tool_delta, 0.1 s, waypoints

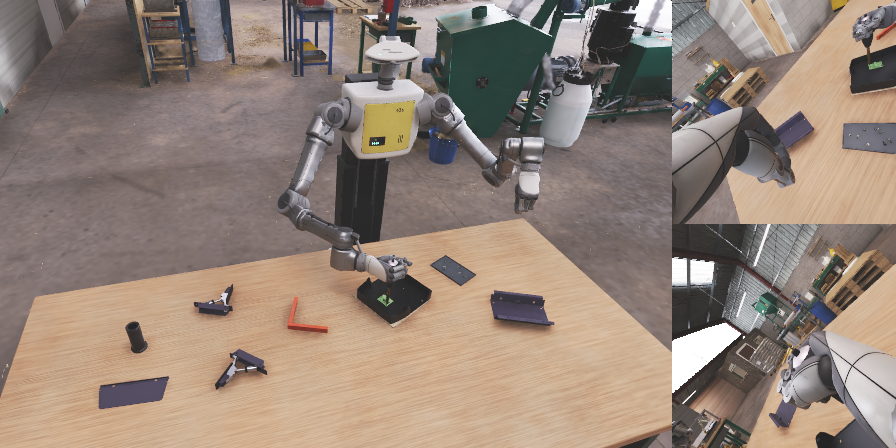R 281 937 1098, 96 -4 28, 28 -3 -96, 0, tips 22 61 117, 21 38 77, 6 37 76, -10 33 70. L 693 874 1324, 0 100 0, 14 0 99, 0, tips 19 -45 122, 20 -54 123, 7 -48 70, -11 -46 62. Base. Camera 1892, 2 58 81, 100 -4 0

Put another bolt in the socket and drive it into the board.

R498500500500499500500t502510495i501511482m499511486r498513488 L500501500t500496498i501504498m500500500r500500499 B500501500
